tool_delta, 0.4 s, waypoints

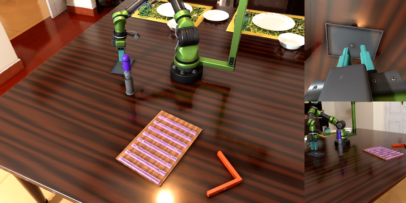R -199 763 1197, -6 100 0, -7 -1 100, 26. Camera 819, -3 68 74, 100 4 0

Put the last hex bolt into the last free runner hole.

R500492500496500575500
